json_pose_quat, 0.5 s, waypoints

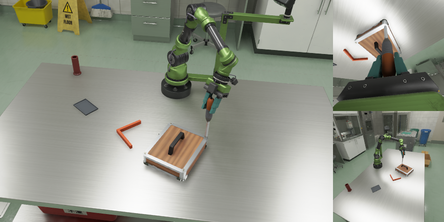R 424 165 231, 31 -26 -91, 64 77 0, 33. Camera 1494 81 1092, -76 -7 -64, -11 99 3
{"arm": {"position": [0.424, 0.165, 0.231], "rotation": [0.194, 0.332, 0.920, -0.069], "gripper": 0.033}}

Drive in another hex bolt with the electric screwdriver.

{"arm": {"position": [0.423, 0.165, 0.224], "rotation": [0.195, 0.334, 0.919, -0.073], "gripper": 0.023}}
